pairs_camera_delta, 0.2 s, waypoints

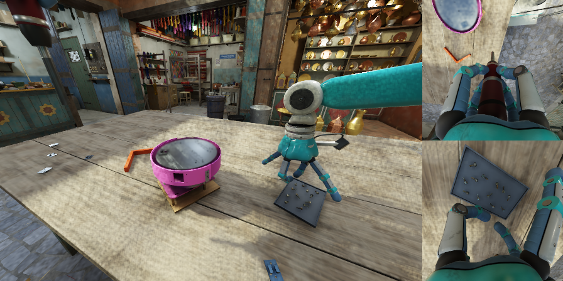R 220 105 379, 9 93 35, -86 25 -44, 13, tips 0 -14 109, 94 0 110, 0 12 108, -95 0 110. L -234 -182 172, 0 91 42, 55 35 -75, 22, tips 0 17 123, 18 0 122, 0 -18 122, -19 0 123. Base. Head 7 25. Camera 318, 0 -91 -42

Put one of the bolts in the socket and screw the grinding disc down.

R: position x=+3 y=+23 z=-20 rotation rx=+1.0 ry=-22.3 rz=-5.4 grip=-13 thumb thumb_x=+0 thumb_y=+10 thumb_z=-6 index index_x=-5 index_y=+0 index_z=+4 middle middle_x=+0 middle_y=-15 middle_z=-10 ring ring_x=+6 ring_y=+0 ring_z=+5 | L: position x=+0 y=+0 z=-1 grip=-15 thumb thumb_x=-1 thumb_y=-23 thumb_z=-13 index index_x=-33 index_y=-1 index_z=-26 middle middle_x=-3 middle_y=+34 middle_z=-26 ring ring_x=+36 ring_y=-1 ring_z=-27 | base forward=+0 left=+0 turn_left=+0.0
